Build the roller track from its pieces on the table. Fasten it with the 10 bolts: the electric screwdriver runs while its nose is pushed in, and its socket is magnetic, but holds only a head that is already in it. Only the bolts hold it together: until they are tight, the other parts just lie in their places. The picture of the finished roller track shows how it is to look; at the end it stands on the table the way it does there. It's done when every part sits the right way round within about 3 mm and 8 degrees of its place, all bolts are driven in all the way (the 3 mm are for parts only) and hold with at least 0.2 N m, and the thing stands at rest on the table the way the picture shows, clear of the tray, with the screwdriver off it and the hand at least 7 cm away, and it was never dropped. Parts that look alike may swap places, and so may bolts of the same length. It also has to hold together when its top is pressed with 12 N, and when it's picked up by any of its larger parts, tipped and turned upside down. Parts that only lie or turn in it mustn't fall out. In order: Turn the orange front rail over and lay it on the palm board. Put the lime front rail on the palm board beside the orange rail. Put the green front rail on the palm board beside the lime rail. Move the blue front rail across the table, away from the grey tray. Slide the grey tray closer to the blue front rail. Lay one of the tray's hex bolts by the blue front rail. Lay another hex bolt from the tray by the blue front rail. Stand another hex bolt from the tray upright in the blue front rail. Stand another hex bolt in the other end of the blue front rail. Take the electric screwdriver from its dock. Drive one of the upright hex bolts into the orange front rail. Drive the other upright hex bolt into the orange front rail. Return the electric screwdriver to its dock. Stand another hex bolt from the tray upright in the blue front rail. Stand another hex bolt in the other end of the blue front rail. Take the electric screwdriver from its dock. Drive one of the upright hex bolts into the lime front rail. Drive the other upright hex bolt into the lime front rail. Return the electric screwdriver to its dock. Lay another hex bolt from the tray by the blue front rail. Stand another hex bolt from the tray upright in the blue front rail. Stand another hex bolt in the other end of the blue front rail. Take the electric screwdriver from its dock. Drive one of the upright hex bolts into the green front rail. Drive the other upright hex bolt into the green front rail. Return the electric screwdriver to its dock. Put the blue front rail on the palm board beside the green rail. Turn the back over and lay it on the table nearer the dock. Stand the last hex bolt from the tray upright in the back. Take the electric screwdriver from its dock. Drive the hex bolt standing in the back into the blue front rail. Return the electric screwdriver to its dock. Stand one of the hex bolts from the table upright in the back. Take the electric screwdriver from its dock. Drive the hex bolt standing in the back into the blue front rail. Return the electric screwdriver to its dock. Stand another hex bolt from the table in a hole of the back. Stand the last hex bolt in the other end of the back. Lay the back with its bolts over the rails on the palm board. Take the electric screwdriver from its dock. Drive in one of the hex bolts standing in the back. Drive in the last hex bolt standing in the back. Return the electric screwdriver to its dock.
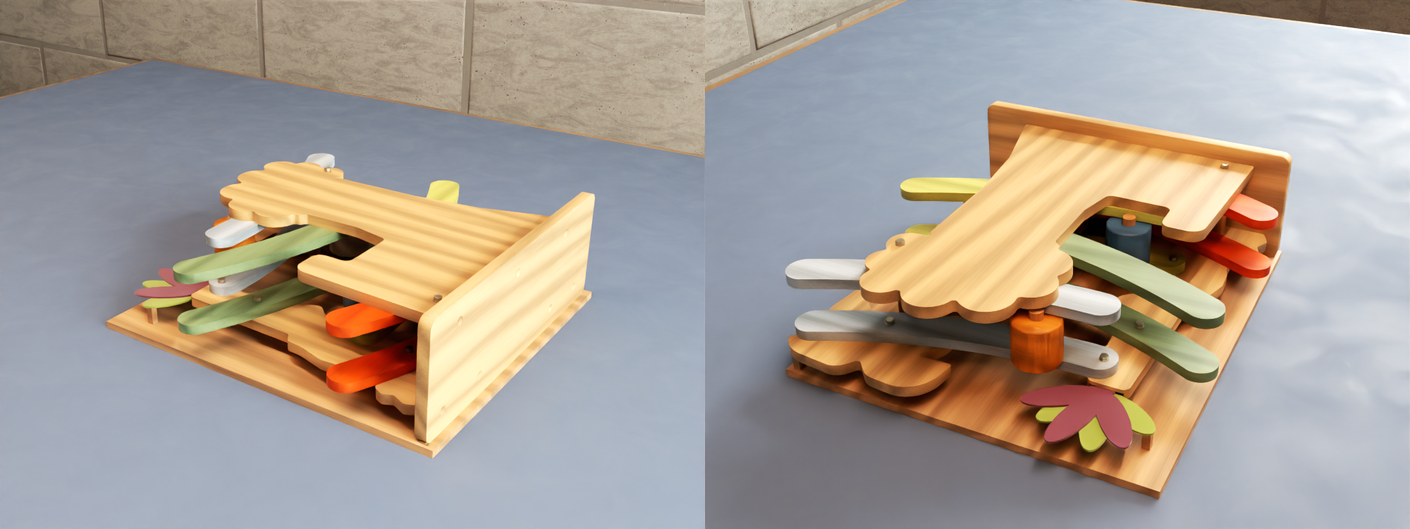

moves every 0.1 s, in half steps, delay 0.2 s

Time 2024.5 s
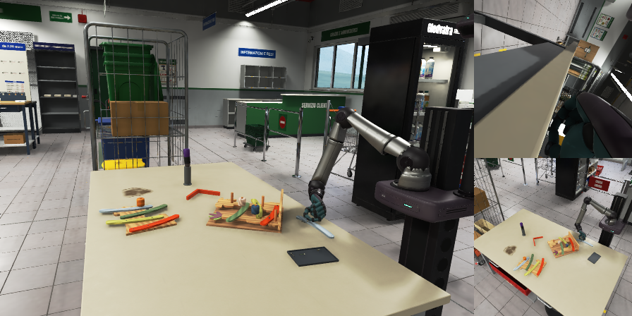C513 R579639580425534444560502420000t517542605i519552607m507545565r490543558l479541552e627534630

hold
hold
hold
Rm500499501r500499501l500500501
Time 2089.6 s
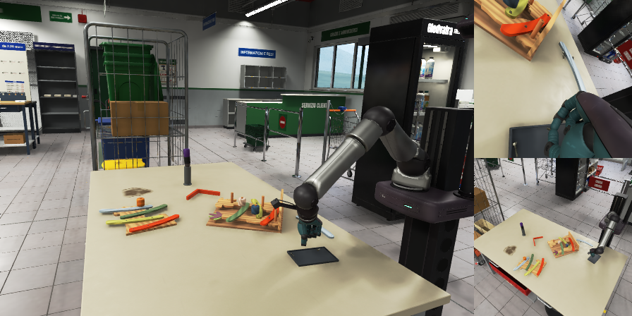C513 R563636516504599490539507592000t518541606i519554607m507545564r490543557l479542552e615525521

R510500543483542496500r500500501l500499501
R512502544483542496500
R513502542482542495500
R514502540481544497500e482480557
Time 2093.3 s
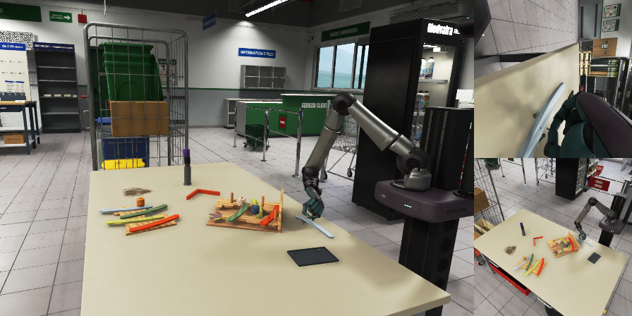C513 R578637580444571459560501420000t518541606i519554607m507544565r490543558l478541553e613516599

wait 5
R503500499499500502500t499501500
R502500501496500507500
R503502502492500512500
R502502504489500517500
R503504507485500519500
R503504507484500521500
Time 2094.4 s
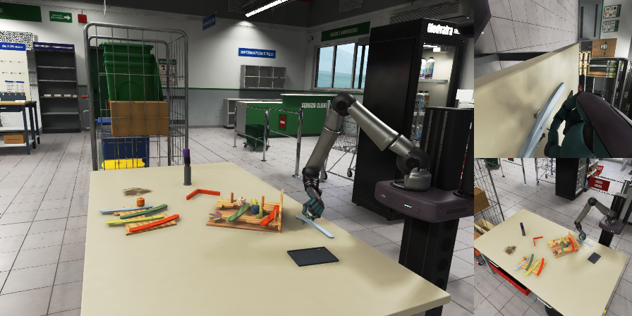C513 R578637580441568457560502420000t518541606i519554607m507544565r490543558l478541553e613518602

R506504506484498521500
R506504506484498521500
R505504503485500519500
R503502502489500517500
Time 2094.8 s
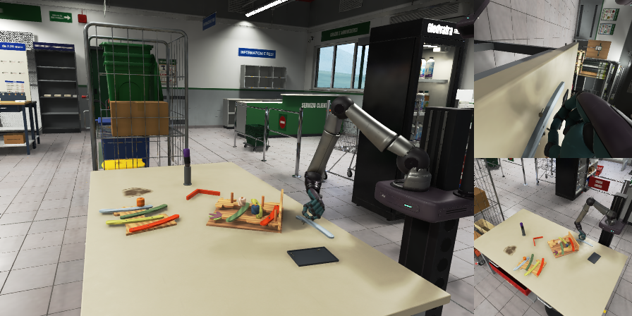C513 R578638580434556451560502420000t518541606i519554607m507544565r490543558l478541553e614523609

R503500502493500510500
hold
hold
hold
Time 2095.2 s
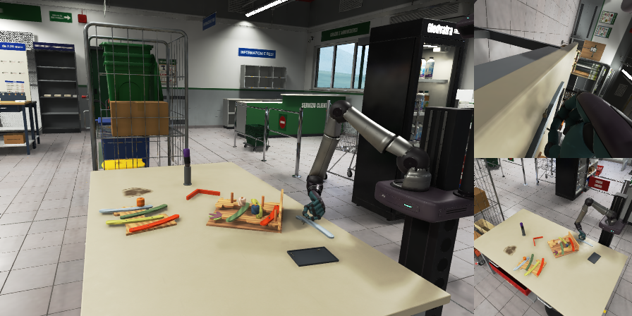C513 R578638581429547448560502420000t518541606i519554607m507544565r490543558l478541553e615526613

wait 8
R503500499
R503504499
hold
R503504499
R501502498
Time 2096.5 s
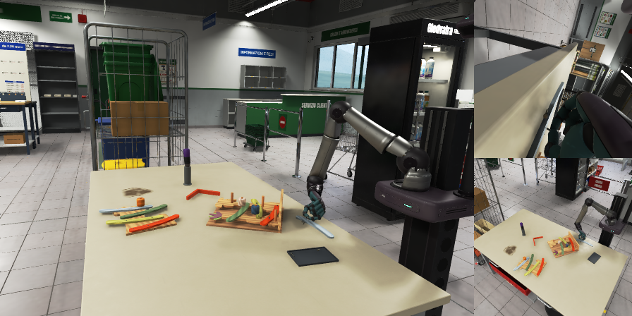C513 R579638581429547447560502420000t518541606i519554607m507544565r490543558l478541553e615526613

hold
R499500497t501502500
R501500496
R501500496499500502500t501502499
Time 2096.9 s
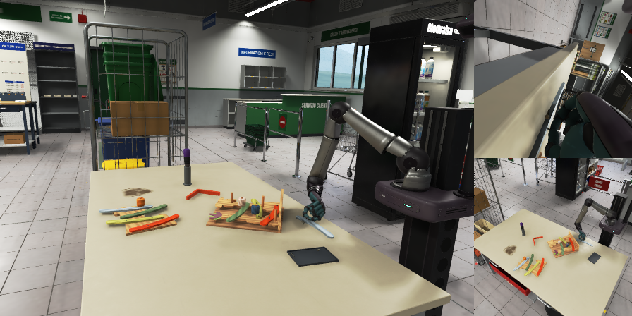C513 R578639581429547447560502420000t517540606i519553607m507544565r490543558l478541553e614526613

R502500497498500503500
R502500497496500507500t500503498
R504500498493500510500i501497498
R504502498492500512500
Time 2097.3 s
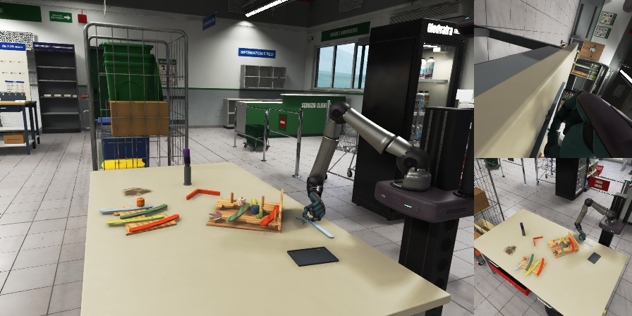C513 R578639580428545447560502420000t518540607i519553607m507544565r490543558l478541553e614527614

R503502499490500512500i500498500
R503502499490500512500
R503502499492500509500
R503500499496500507500
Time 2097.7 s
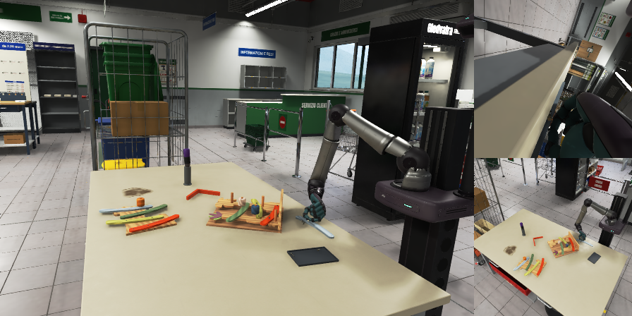C513 R579639580426538445560502420000t518541606i519552606m507544565r490543558l478541553e615529616

R503500499
Rt500503499
hold
hold
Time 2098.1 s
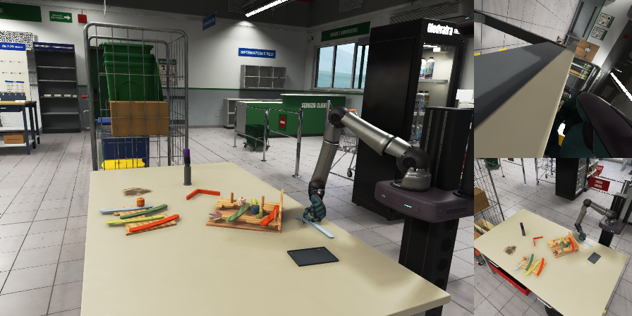C513 R579639580424534444560502420000t518541606i519552607m507544565r490543558l478541553e615532619

hold
hold
Ri500498499
hold
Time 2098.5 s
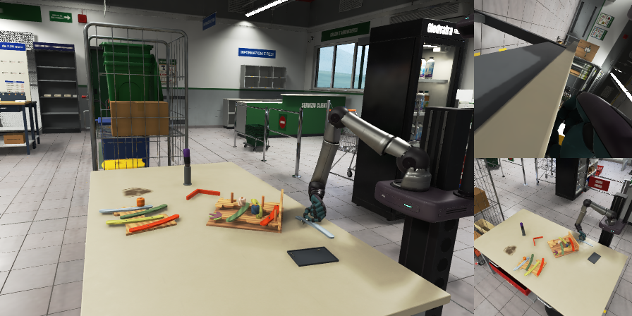C513 R579639580425534444560502420000t517542606i519552607m507544565r490543558l478541553e615532619

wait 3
R500498500
R500498500502498501500
hold
hold
R503498499500500500500
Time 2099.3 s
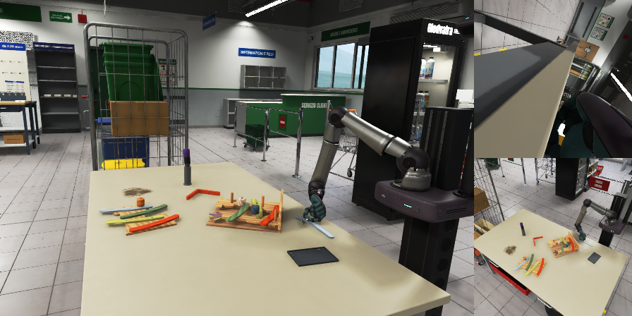C513 R579639580425534444561502421000t517542606i519552607m507544565r490543558l478541553e615532619

hold
hold
hold
hold
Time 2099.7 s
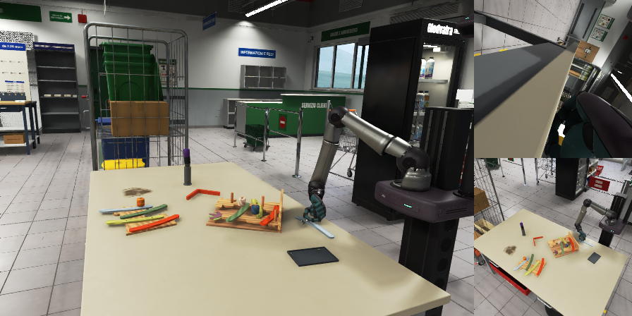C513 R579639580425534444561502421000t517542606i519552607m507544565r490543558l478541553e615532619

hold
hold
hold
hold
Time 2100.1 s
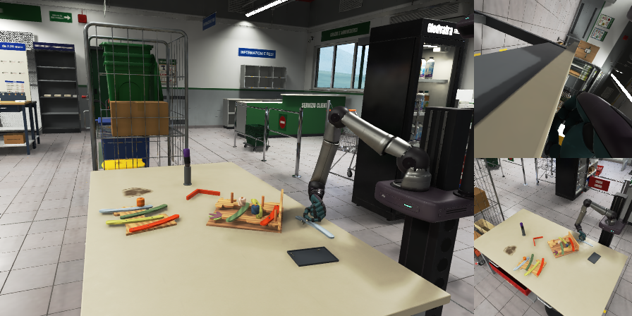C513 R579639580425534444561502421000t517542606i519552607m507544565r490543558l478541553e615532619

hold
hold
hold
hold
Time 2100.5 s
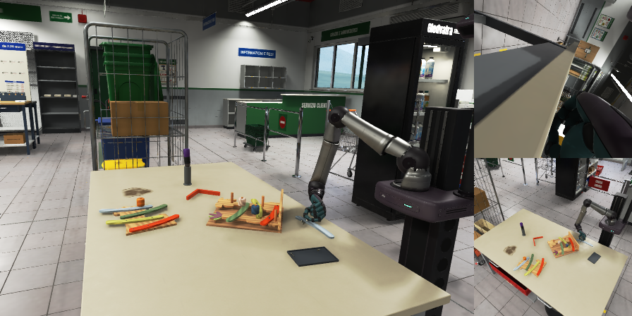C513 R579639580425534444561502421000t517542606i519552607m507544565r490543558l478541553e615532619

Rm500500501r500499501l500500501
Rt500500499i500501500m500500502r500498503l500499503
Rt500497500i499503501m500500507r500499505l501498505
Rt500496500i499504501m500501505r500499506l501499506
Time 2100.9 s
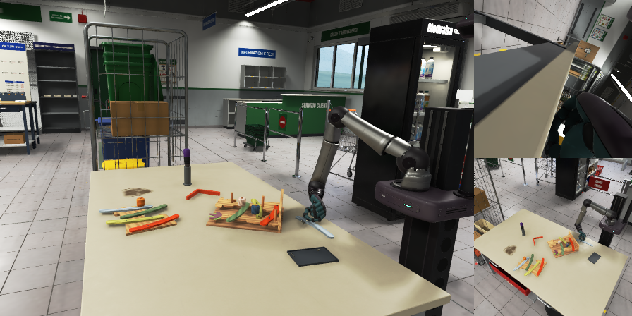C513 R579639580425534444561502421000t517542606i519552607m507544565r490542559l478540554e615532619

Rm500500504r500499505
Rm500500502l500500502
Rm499500502
Rm499500502
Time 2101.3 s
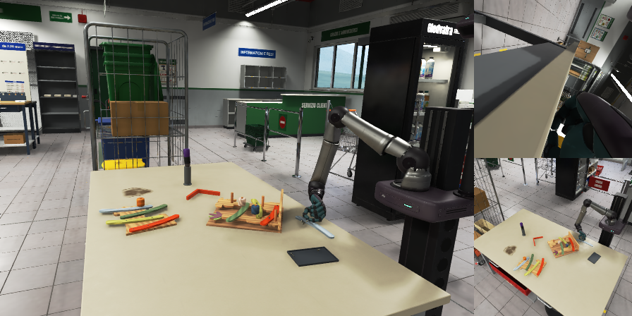C513 R579639580425534444561502421000t517538606i518556608m507544571r490540566l479539560e615532619

Rt500498501i500501500m500500502
hold
hold
Rm500500501
Rt500497500i499503500
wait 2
Ri500501500
hold
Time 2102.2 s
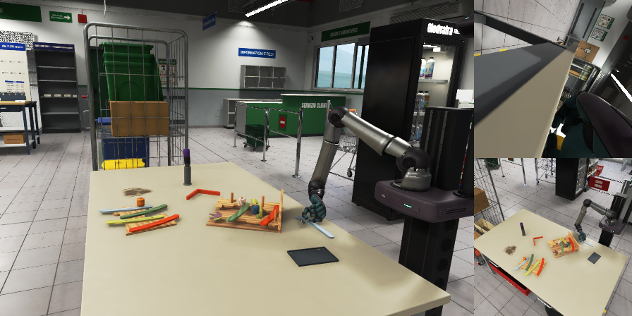C513 R579639580425534444561502421003t517534607i518560608m506544574r490540566l479539560e615532619

R503492499
R504484501503500495500
R505472503508500491500
R508466505514500483500
R510460507518500476500
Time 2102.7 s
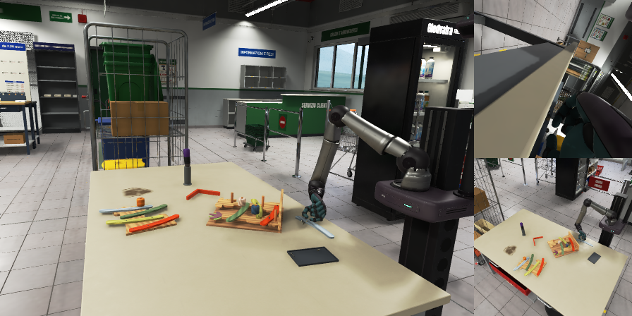C513 R579637581426537444561502421004t517533607i518560608m506544574r490540566l479539560e616529617

R510464507519500474500
R507470504517500478500
R506482502512500486500
R503490499507500493500
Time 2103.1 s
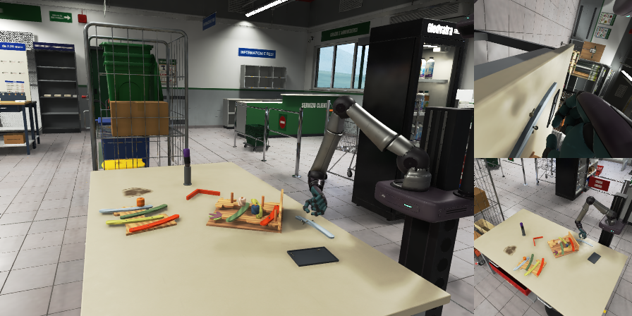C513 R581632582432552449561502421004t517533607i518560608m506544574r490540566l479539560e618518609

hold
hold
hold
hold
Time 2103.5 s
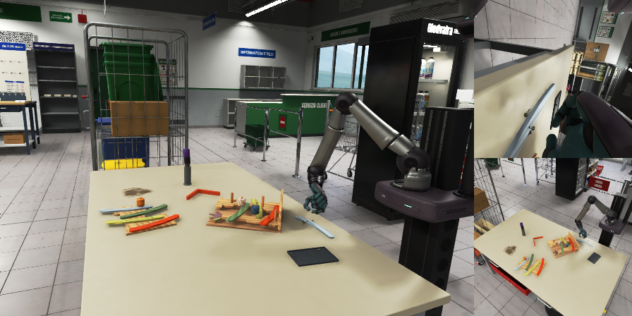C513 R581631582434556451561502421004t517533607i518560608m506544574r490540566l479539560e618516606

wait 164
R503498499501500503500
R504498501501502506500
R506498499506504513500
R504498498508508520500
R501496496513512528500
R499496494517516533500
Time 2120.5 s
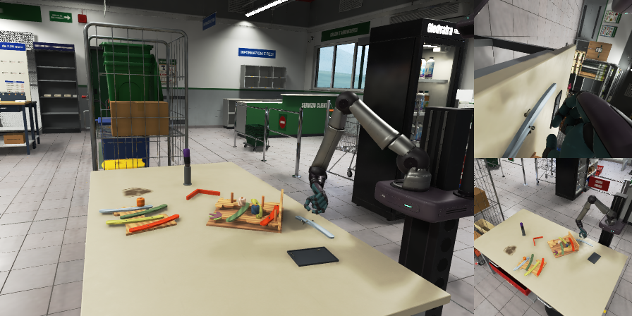C513 R581630582429553453559508420004t517533607i518560608m506544574r490540566l479539560e619515607

R500496493520518535500
R500498493523520534500
R499498490524522533500
R499498490526526529500
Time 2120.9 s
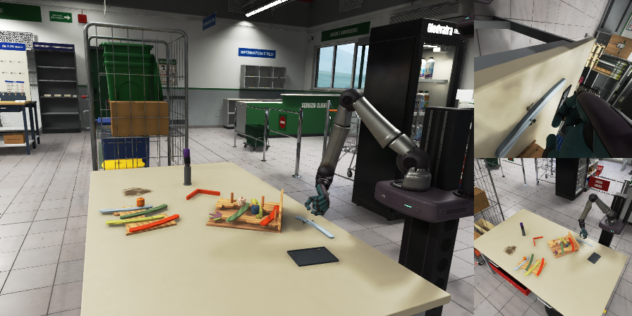C513 R580630581416542467547528416004t517533607i518560608m506544574r490540566l479539560e624511608

R498498489528528523500
R497498491530530517500
R495500489531530511500
R494502487532530502500
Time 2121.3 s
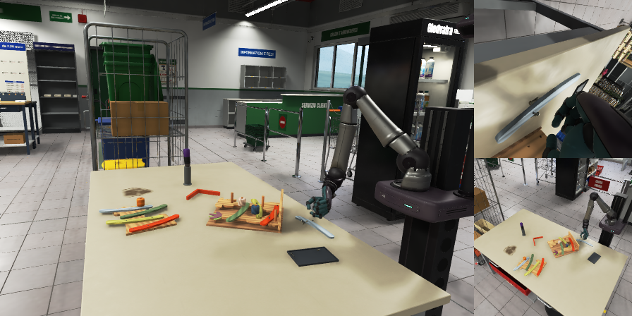C513 R579629581407533485530545416004t517533607i518560608m506544574r490540566l479539560e627509609

R493502488533528493500
R493502488533526483500
R495500489528522475500
R496502488525518469500
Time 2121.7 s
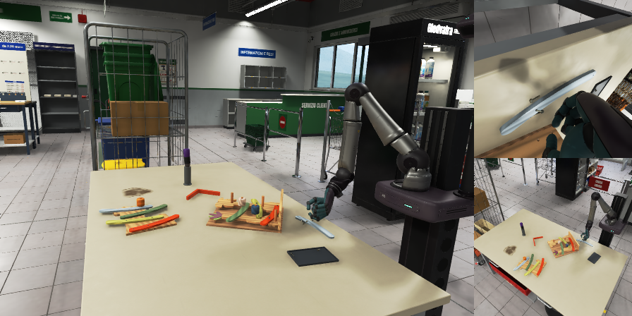C513 R577630580407535510516563424004t517533607i518560608m506544574r490540566l479539560e626504600

R495500489521512464500
R495500489519506460500
R497500493514502457500
R499502494512500456500
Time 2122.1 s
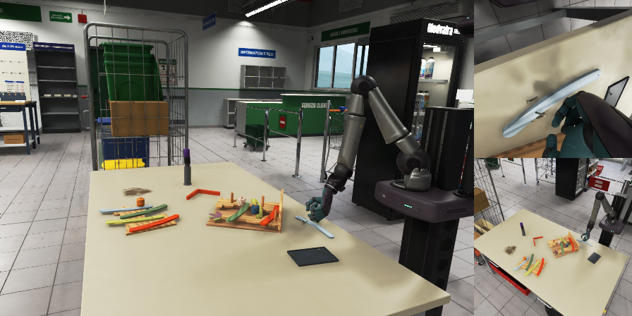C513 R577631578417551522523569431004t517533607i518560608m506544574r490540566l479539560e629498588

R497502501512498456500e531534628
R493500503510494456500
R493500503505490456500
R496500499501488455500
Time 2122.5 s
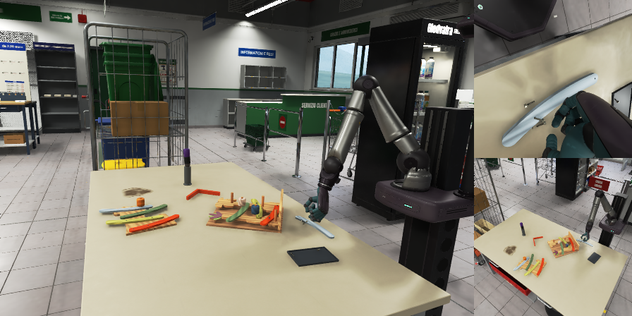C513 R577632577432569526542565437004t517533607i518560608m506544574r490540566l479539560e634501604

R499502497498486456500
R501502496498484456500
R501502496495484456500
R499504497495482456500
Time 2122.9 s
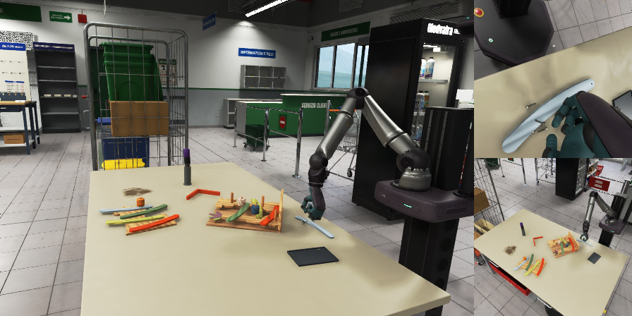C513 R577633577451585521562551441004t517533607i518560608m506544574r490540566l479539560e632513618

R499506497493482457500
R498508499491482458500
R499508502489482459500
R499508502489482459500
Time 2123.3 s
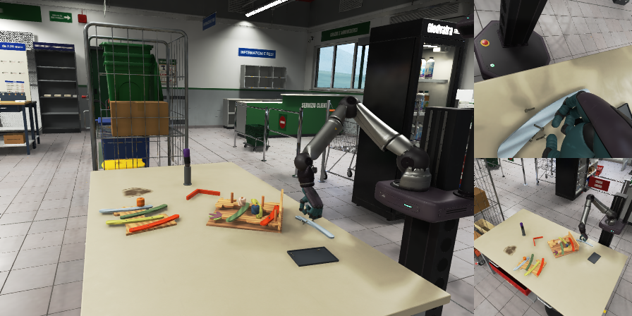C513 R577635576472595512579530447004t517533607i518560608m506544574r490540566l479539560e624523621

R498508503486482462500
R499510502487484465500
R499510504489486473500
R501508503493490481500
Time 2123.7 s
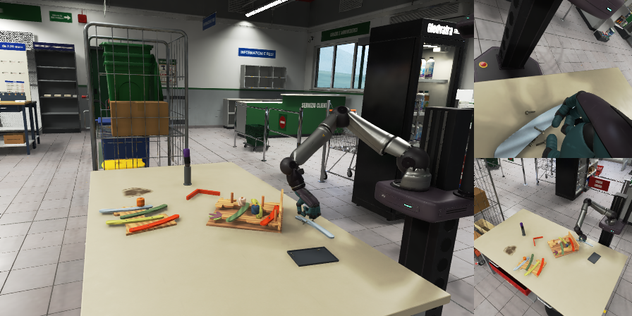C513 R577636576494600502589506454004t517533607i518560608m506544574r490540566l479539560e617534622

R502504501496494488500
R503502499499498494500
hold
hold
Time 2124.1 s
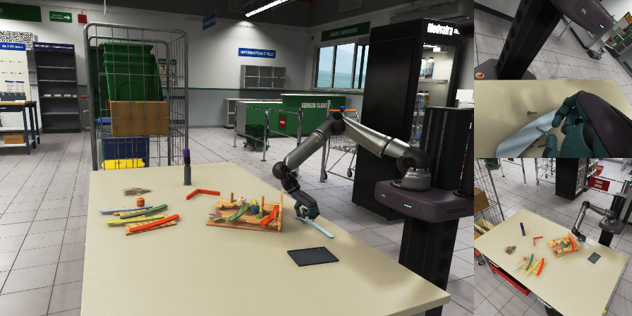C513 R578638576503600498591496458004t517533607i518560608m506544574r490540566l479539560e614539621

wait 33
R503502502
R505506503500502500500
R507512507500504500500
R509514508500506500500
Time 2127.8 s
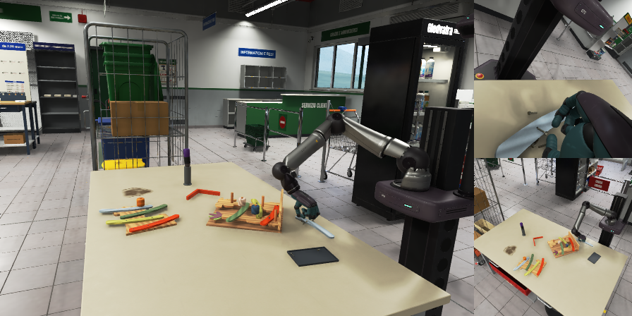C513 R578638577503600499591496458004t517533607i518560608m506544574r490540566l479539560e613539621

R507518507
R505518503
R503514502
R502510501
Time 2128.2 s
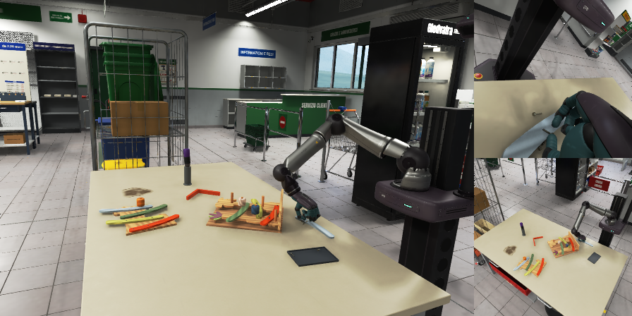C513 R579641578504600499590496456004t517533607i518560608m506544574r490540566l479539560e614541622

Ri500501500
Rt500501500i500499500
Rt501503499i501497499m500500499r500500499l500500499
Rt501506498i501494498m500500497r500500497l500500497
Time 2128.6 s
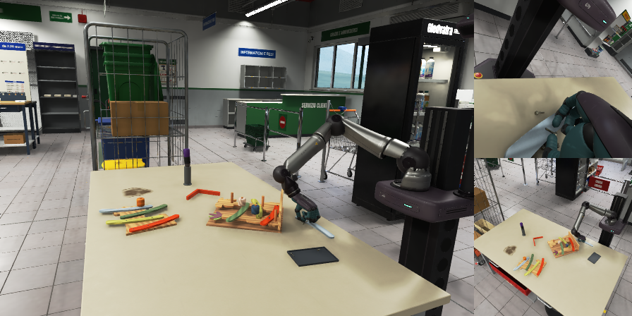C513 R579642578504600499590496456004t517534606i518561607m506544574r490540566l479539560e613541622

Rt501506498
Rm500500497r500500497l501500497
Ri500498499m500500497r500500497l501501497
Rt500502500i500498500m500500497
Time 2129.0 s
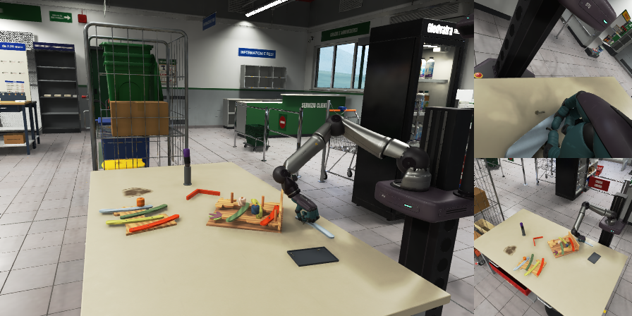C513 R579642578504600499590496456000t518540604i519555605m507544571r490540563l479539557e613542622

Ri500498500m500500497r500500497l500500498
Rt500502500i500497500m500500497r500501497l500500498
R500496500t500503499m500500497l500500498
R501492498i500496499m500500497r500501498
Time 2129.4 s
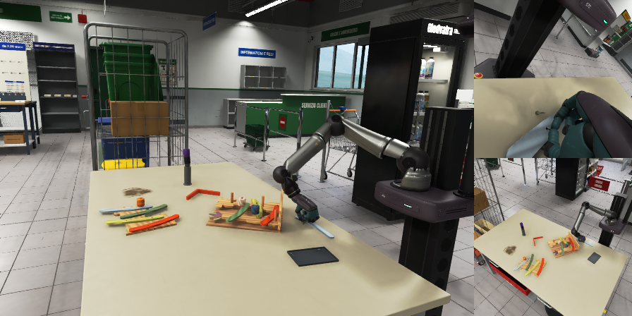C513 R579642578504600499590496456000t518541604i519555606m507544567r490540559l479540554e613542622

R501488498t500503499i501496499m500500497r500501498l500501499
R503484499
R503480499t500504498i501496498m500501498r499501499
R501480498t500505498r499501499l499501499e509498508
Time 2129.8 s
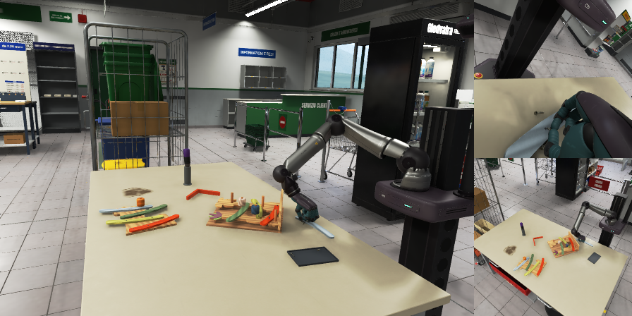C513 R579641578503600499590496456000t518540605i519554607m507544564r490541557l479541552e614541622

R501480498i500496498
R502482501r500501499e510508514
hold
R503492499
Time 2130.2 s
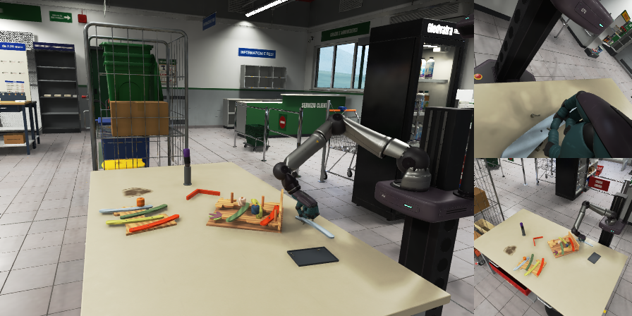C513 R579638578503600499590496456000t518541605i519554607m507545563r490542556l478542551e615540623

Ri501495497
hold
hold
hold
hold
